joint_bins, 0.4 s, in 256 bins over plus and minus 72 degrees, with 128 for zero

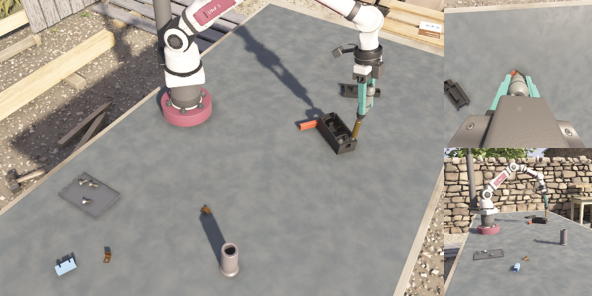R joints 27 43 69 -25 64 14, 479 -276 176, 15 -21 -97, -81 -59 0, 30. Camera -66 -1007 880, 13 67 -73, 98 -18 0

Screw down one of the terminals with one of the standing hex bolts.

128 129 129 129 125 129 0
